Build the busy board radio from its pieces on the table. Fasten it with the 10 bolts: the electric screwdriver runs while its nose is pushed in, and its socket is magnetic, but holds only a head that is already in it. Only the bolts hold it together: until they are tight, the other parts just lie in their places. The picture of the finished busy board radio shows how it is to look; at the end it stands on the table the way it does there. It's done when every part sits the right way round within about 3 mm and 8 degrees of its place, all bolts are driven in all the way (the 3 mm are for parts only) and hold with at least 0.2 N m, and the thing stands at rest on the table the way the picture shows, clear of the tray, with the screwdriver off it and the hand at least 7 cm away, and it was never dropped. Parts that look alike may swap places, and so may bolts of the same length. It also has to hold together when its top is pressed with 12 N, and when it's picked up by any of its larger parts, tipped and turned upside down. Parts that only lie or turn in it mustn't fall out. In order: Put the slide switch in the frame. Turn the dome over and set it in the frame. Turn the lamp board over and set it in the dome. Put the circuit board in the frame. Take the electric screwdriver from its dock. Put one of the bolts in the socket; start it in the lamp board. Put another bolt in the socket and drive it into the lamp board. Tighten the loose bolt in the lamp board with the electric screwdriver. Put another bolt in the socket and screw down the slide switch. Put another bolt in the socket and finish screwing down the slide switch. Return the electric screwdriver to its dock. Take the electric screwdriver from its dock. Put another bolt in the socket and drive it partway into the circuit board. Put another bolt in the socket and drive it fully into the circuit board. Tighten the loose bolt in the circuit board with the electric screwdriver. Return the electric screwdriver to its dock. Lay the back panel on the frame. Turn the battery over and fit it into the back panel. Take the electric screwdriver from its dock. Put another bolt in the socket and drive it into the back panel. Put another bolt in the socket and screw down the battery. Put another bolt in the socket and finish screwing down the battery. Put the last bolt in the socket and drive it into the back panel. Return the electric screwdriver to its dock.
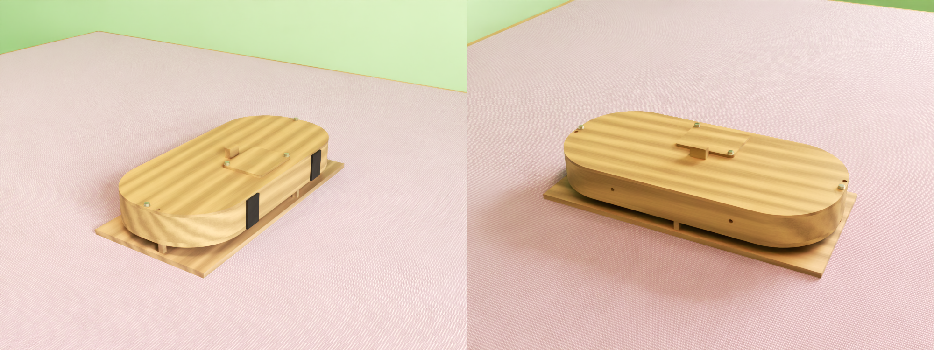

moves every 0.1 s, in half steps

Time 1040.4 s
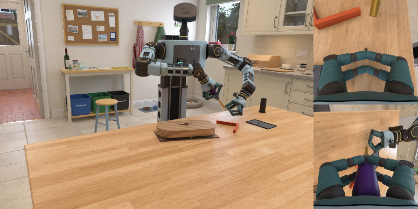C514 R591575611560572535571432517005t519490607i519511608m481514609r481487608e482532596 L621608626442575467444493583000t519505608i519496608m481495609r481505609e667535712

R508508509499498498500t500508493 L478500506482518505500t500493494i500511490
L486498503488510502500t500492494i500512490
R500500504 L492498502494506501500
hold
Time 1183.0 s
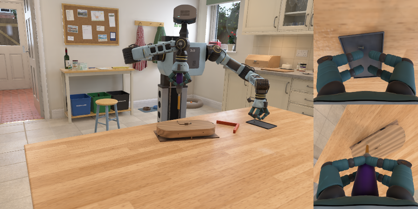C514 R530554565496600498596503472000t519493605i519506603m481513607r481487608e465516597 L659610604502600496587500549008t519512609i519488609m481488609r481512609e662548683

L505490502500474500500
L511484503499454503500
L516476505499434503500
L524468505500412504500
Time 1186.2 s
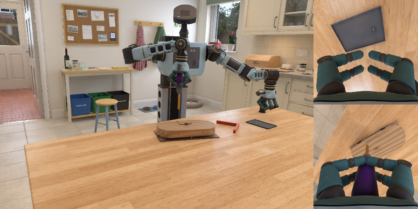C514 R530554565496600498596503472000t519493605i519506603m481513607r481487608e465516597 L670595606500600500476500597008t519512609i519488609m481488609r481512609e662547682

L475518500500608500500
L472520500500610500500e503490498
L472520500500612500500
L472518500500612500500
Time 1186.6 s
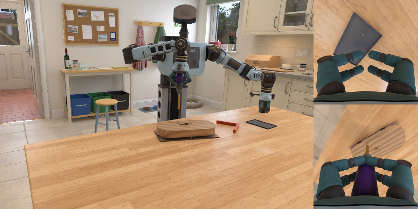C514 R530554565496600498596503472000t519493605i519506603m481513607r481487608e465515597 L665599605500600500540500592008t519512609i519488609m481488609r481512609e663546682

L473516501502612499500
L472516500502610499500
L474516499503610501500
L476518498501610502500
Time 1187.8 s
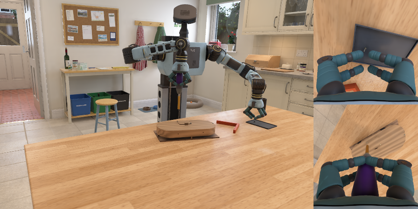C514 R530554565496600498596503472000t519493605i519506603m481513607r481487608e465515597 L651609604502600502569500428008t519512609i519488609m481488609r481512609e662545679

L484506504500556500500
L489504501500534500500
hold
hold
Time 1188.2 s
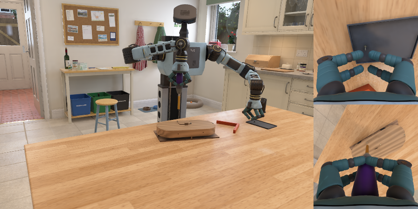C514 R530554565496600498596503472000t519493605i519506603m481513607r481487608e465515597 L649610604502600502548501412008t519512609i519488609m481488609r481512609e662545679

hold
L499498503500500500500
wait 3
L499500503
L499506503500502500500
L497514504
L495522503500504500500
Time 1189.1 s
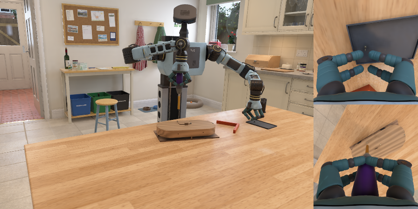C514 R530554565496600498596503472000t519493605i519506603m481513607r481487608e465515597 L649611605502600502547501412008t519512609i519488609m481488609r481512609e662546679

L495528503500504500500
L497526502
L497524504
L497520504
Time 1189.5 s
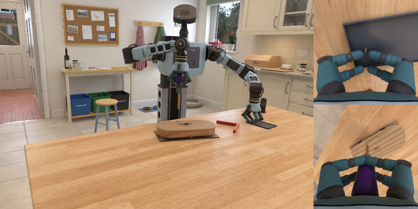C514 R530554565496600498596503472000t519493605i519506603m481513607r481487608e465515597 L649615604502600502546501411008t519512609i519488609m481489608r481511608e661547679

L499520503
Lm500498503r500502503
Lt500495500i500505500m500502504r500498504
L500516504m500501504r500499504
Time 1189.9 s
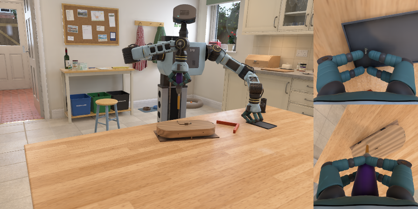C514 R530554565496600498596503472000t519493605i519506603m481513607r481487608e466515597 L648616605502600501546501411008t519512609i519488609m481490605r481510605e661547679

L500516504t500495500i500505500m500501504r500499504
Lt500495500i500505500m500501504r500499504
Lm500501504r500499504
hold
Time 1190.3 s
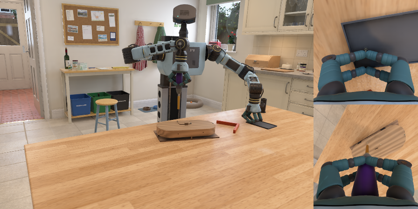C514 R530554565496600498596503472000t519493605i519506603m481513607r481487608e466515597 L648616604501600501546500411000t519506609i519494609m481494605r481506605e661547679

L500514504t500499500i500501500m500501504r500499504
L502512503t500501500
L502510503m500502504r500498504
L502508503t500499499i500501499m500498503r500502503
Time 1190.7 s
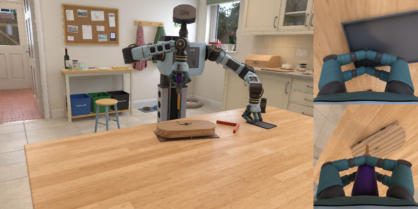C514 R530554565496600498596503472000t519493605i519506603m481513607r481487608e466515597 L648616604501600501546501411000t519506609i519495609m481494606r481506606e661547679

L499508503t500496498i500505497m500501501r500499501
L499508503t500496497i500505496m500502499r500499499
L500506504i500506496r500498500
Lt500496497i500506495m500503499r500497499
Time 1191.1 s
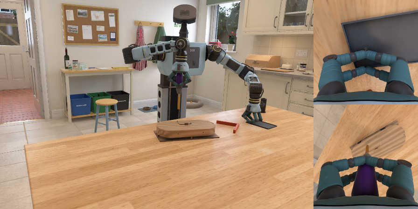C514 R530554565496600498596503472000t519493605i519506603m481513607r481487608e466515597 L648616604502600502546501411000t519505609i519495609m481494606r481506606e661547678

L500504504i500507495m500504499
L500502504t500495497r500496499
L500500504t500495496i500508494m500505498r500496498
Lt500494496i500509493r500495498
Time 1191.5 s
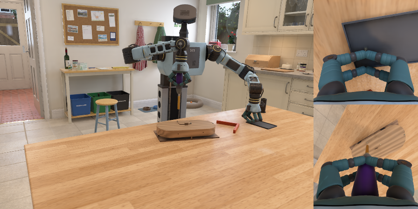C514 R530554565496600498596503472000t519493605i519506603m481513607r481487608e465515597 L648616604502600502546501411000t519505609i519495609m481494606r481506606e661547679

L499496503m500506497r500494497
L499490503t500494495i500510492
L502482503t500493495m500507496r500493496
L501476502i500512491m500507495r500492495
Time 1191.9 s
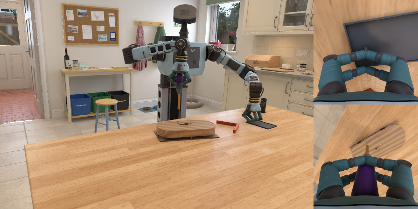C514 R530554565496600498596503472000t519493605i519506603m481513607r481487608e465515597 L648614605502600502546501411000t519505609i519495609m481495607r481506607e661547679

L501472502t500492494i500512490m500508494r500492494
L498474501i500513489m500509493r500491493
L498478501t500491493
Li500514487m500510492r500490492
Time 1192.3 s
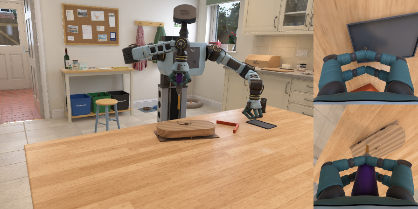C514 R530554565496600498596503472000t519493605i519506603m481513607r481487608e465515597 L649610605502600502546501411000t519504609i519495610m481495607r481505607e662545679

L498494501i500515487
Li500515485m500511491r500489491
Lt500491492i500516485
hold
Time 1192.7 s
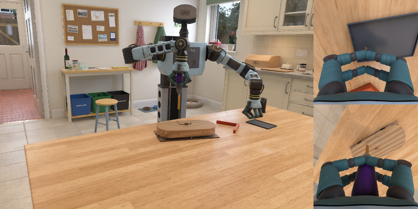C514 R530554565496600498596503472000t519493605i519506603m481513607r481487608e465515597 L648609604502600502546501411000t519504609i519495610m481495607r481505607e662545679

hold
hold
Lt500491493
Li500514488
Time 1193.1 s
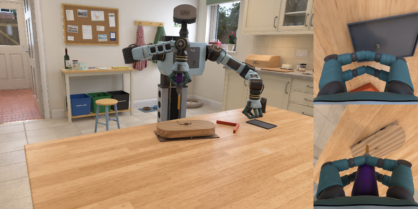C514 R530554565496600498596503472000t519493605i519506603m481513607r481487608e465515597 L648609604502600502546501411000t519503607i519496609m481495607r481505607e662545679

R500498504 L499498503500498500500
R503498505501498497500 L499498503498494501500
R508500509 L497498502497488504500
R513502515502496495500 L495498503496480505500
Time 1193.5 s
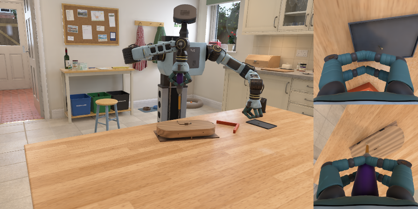C514 R531554565497600498596502473000t519493605i519506603m481513607r481487608e465516597 L648609605502600502548501412000t519503608i519496609m481495607r481505607e662545679

R521504520503494494500 L490496503497470506500
R527504524506490490500 L487494505496460509500i500514487
R535504529507488487500 L484494504498450513500
R540506535507488484500 L482494505497442515500
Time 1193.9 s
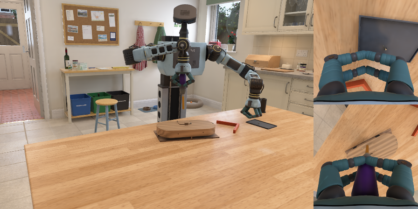C514 R536556569503600502598497478000t519493605i519506603m481513607r481487608e466517597 L646609605495600499569503428000t519503608i519496609m481495607r481505607e662546681

R543508540506488483500 L482494505497438515500
R547512543506486483500 L482492505498434517500
R545514543506486483500 L483492507499434519500
R546516541507486480500 L486492508500432521500
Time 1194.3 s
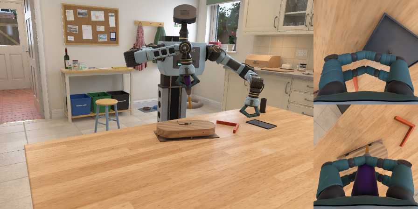C514 R544558575511599505598490485000t519493605i519506603m481513607r481487608e467520597 L643608605488599495589509455000t519503608i519496609m481495607r481505607e663547684

R545516539507486480500 L485494511501434522500e507498521
R547516538507486480500 L486494512503434521500
R547514538505486481500 L485496513506434522500
R547514538505486481500 L486496515507434524500
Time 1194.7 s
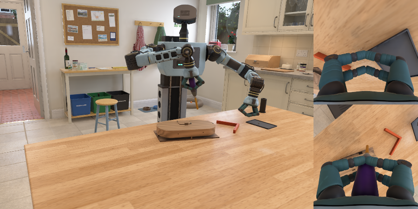C514 R553561583523597511597478493000t519493605i519506603m481513607r481487608e469523597 L641607607477597489597523498000t519503608i519496609m481495607r481505607e664546689

R547514538504486479500 L484498516509434525500
R547512538504486479500e511514499 L486498517509436525500
R548510540503486480500 L485500518512436525500
R546510541503486480500 L483502519513436527500
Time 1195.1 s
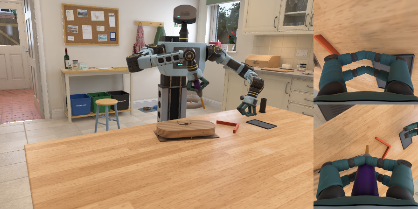C514 R562564589533593516594467501000t519493605i519506603m481513607r481487608e471526596 L638607609468594484586535537000t519503608i519496609m481495607r481505607e665546694

R546512541503486480500 L482502521514438529500
R546514541504488479500 L480502522516438528500
R543514540503488480500 L479502523517440530500
R543514540502488478500 L477502524518440529500
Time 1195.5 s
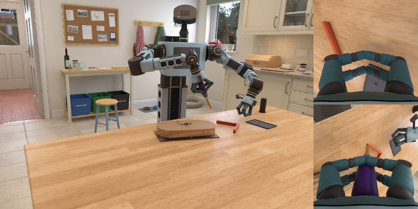C514 R569566595541589520590457506000t519493605i519506603m481513607r481487608e473530597 L635607612461590480563542565000t519503608i519496609m481495607r481505607e665546699

R543512540502488478500 L477504524519440530500
R543512540502488478500 L477502524522440531500
R545512539502488478500 L475502525523442533500
R545514539502488478500 L473502529523444533500
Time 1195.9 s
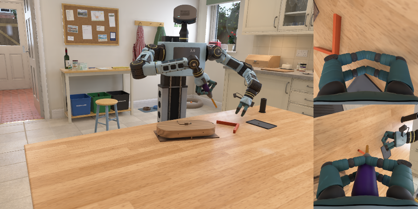C514 R579569603551582525583445513000t519493605i519506603m481513607r481487608e476535597 L631608617452584475523540589000t519503608i519496609m481495607r481505607e666544704

R544516537500488479500 L469504531526444534500
R540514535499490482500 L468504532526446534500
R536516532500492484500 L466502529529446534500
R536516531499494487500 L466500526529448534500
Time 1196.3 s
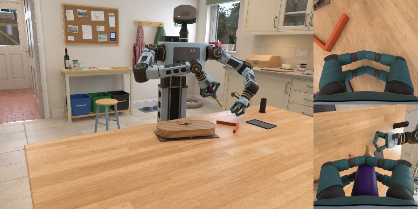C514 R586572608557577528576437517000t519493605i519506603m481513607r481487608e479540598 L625609622445578470485526595000t519503608i519496609m481495607r481505607e666541710

R530518525500496488500 L470500524528452533500
R525516520500496491500 L472500523524458530500
R518514515 L474500519521466525500
R511512512 L477498515516474521500
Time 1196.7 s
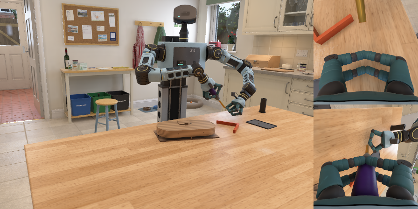C514 R591575612560574530572434519000t519493605i519506603m481513607r481487608e482543599 L621609625440572467459507591000t519503608i519496609m481495607r481505607e666539713

R505508509 L484498512512480514500
R501504506 L486496508508488509500
R499500503 L491498505506492506500
hold
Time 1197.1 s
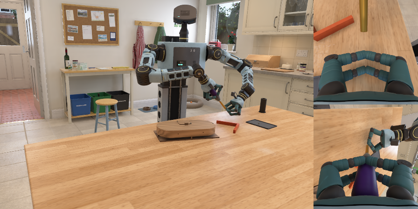C514 R592577613560574530572434519000t519493605i519506603m481513607r481487608e483544599 L619608626438570466452500588000t519503608i519496609m481495607r481505607e667538714

hold
hold
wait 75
L501498502
L509494500503500496500t500495496i500509491m500507494r500493494
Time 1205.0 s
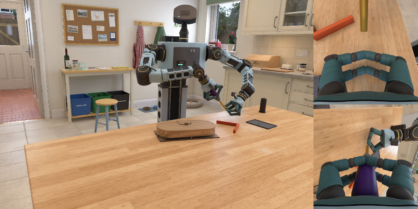C514 R592577612560574530572434519000t519493605i519506603m481513607r481487608e483544599 L619609626438570466452500587000t519503608i519496609m481495607r481505607e666538714

L522490494504500491500t500503499i500499497m500499499r500500499
L545484482511498482500t500508501i500493500m500494502r500506502
L567478472516496475500i500492500m500493502r500506502
L590470463523494467500t500506502m500495502
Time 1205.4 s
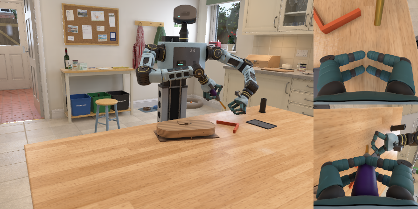C514 R592577612560574530572434519000t519493605i519506603m481513607r481487608e483544599 L628606623446579470451499587004t519510608i519490608m481490608r481510608e667537712

L605464462526494460500i500496501r500503501
L613462457529492454500
L616462453530492451500
L617460448530492451500
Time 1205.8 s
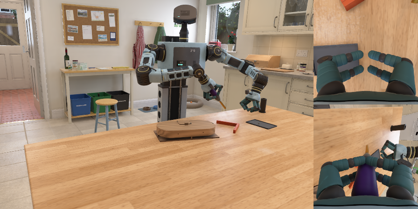C514 R592577612560574530572434519000t519493605i519506603m481513607r481487608e483544599 L648600616469593483447498585008t519512609i519488609m481488609r481512609e668540703

L617460448528492452500
L608464455526492456500
L593472466521494460500
L569480475515496469500
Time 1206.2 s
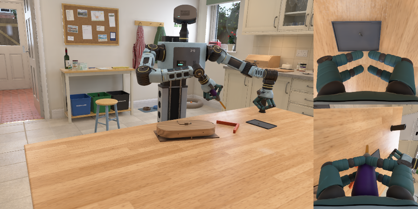C514 R592577612560574530572434519000t519493605i519506603m481513607r481487608e483544599 L667595609492600496443499582008t519512609i519488609m481488609r481512609e666542688

L546484483511496478500
L522490490
L507494496
hold
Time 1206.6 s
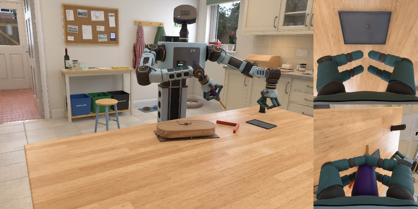C514 R592577612560574530572434519000t519493605i519506603m481513607r481487608e483544599 L672594607499600500441500581008t519512609i519488609m481488609r481512609e665541683

hold
L498498501
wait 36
L497500502499498498500
L491504500499492498500
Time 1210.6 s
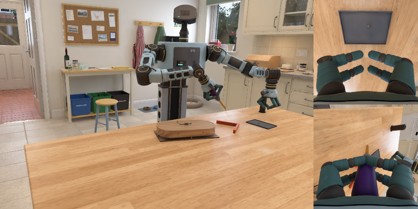C514 R592577612560574530572434519000t519493605i519506603m481513607r481487608e483544599 L672594607500600499441500581008t519512609i519488609m481488609r481512609e665541683

L486514499499482498500
L476528498500466500500
L468542495498448501500e490518494
L457552497498432501500
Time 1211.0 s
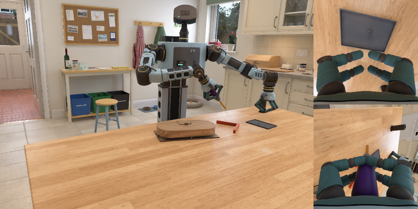C514 R592576612560574530572434519000t519493605i519506603m481513607r481487608e483544599 L668599606500600499425501566008t519512609i519488609m481488609r481512609e664544683

L452556497496424500500
L453554499497426502500
L458546498497436502500
L468534500498452501500
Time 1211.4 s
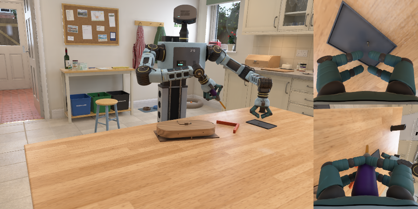C514 R592576612560574530572434519000t519493605i519506603m481513607r481487608e483544599 L661607605500600498406501533008t519512609i519488609m481488609r481512609e661549683

L475524500500470500500
L487512501499484498500
hold
hold
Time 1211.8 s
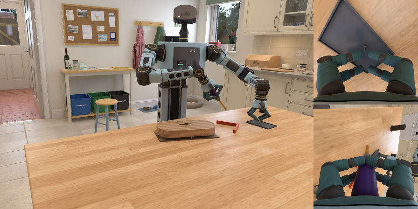C514 R592577612560574530572433519000t519493605i519506603m481513607r481487608e483544599 L658611605501600497402501519008t519512609i519488609m481488609r481512609e660551683

hold
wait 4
L498502501
L499510503500496500500
L499520503498494501500
